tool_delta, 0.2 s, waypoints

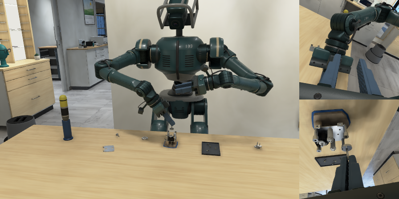R 93 434 1076, 60 80 -1, 1 0 100, 2. L 123 271 1082, -95 22 21, 16 -22 96, 30. Base. Camera 530, -1 28 96, 100 3 0

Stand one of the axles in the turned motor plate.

R503500502500500500498
